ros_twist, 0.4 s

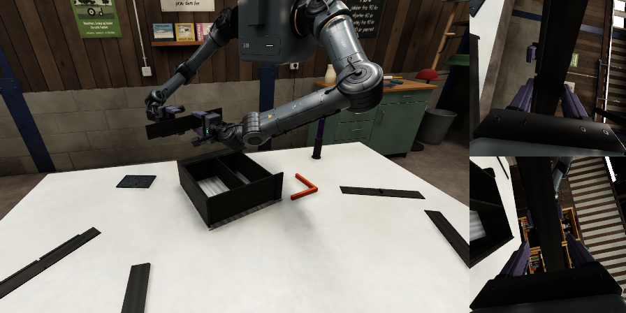R 459 -49 300, 0 100 7, 0 -7 100, 72. L 411 7 306, 0 -100 -1, -1 -1 100, 53. Base. Camera 822 723 581, -56 -68 -46, -77 64 -2

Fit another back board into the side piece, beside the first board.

right_twist: {linear: {x: 0.005, y: 0.070, z: 0.010}, angular: {x: -0.02, y: -0.01, z: 0.00}}
right_gripper: {position: 0.072}
left_twist: {linear: {x: 0.000, y: 0.000, z: 0.000}, angular: {x: 0.00, y: 0.00, z: 0.00}}
left_gripper: {position: 0.042}
cmd_vel: {linear: {x: 0.000, y: 0.000}, angular: {z: 0.000}}
